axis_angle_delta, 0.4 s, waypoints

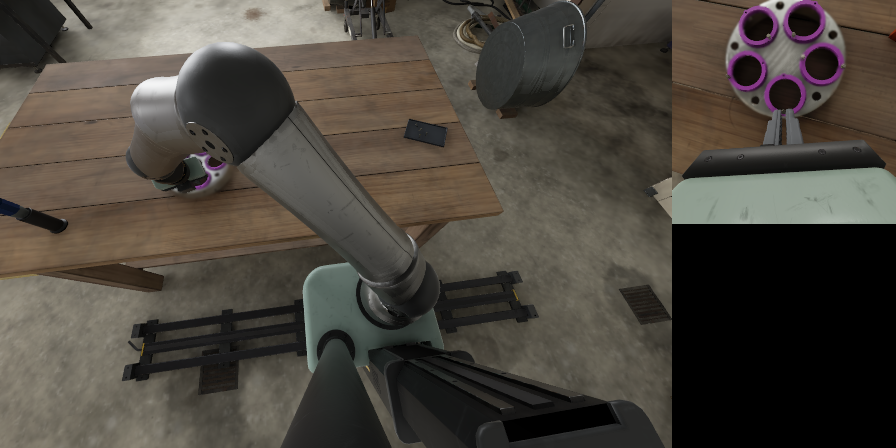R 424 507 80, 42 19 -88, 33 -94 -5, 6. Base. Camera -9 142 632, 40 -5 -91, -13 -99 0

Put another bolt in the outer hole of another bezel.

position: -0.1 -0.1 -0.9; gripper: 0.0
